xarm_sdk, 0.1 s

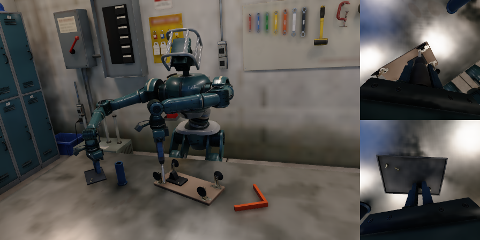R 518 -367 17, 0 0 -100, -48 -88 0, 11. L 549 36 173, 1 -2 -100, -86 -51 0, 35. Base. Camera 1493 541 677, -87 -36 -32, -35 93 -10
right.set_servo_cartesian([518.2, -367.3, 16.9, -179.8, -0.1, -28.5])
right.set_gripper_position(88)
left.set_servo_cartesian([548.8, 35.9, 173.3, -179.9, -1.3, -59.6])
left.set_gripper_position(272)
base.move(0.0, 0.0, 0.0)

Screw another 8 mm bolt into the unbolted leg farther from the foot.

right.set_servo_cartesian([518.2, -367.4, 17.1, -179.8, -0.1, -28.5])
left.set_servo_cartesian([548.9, 35.9, 172.3, -180.1, -1.2, -59.6])
left.set_gripper_position(0)
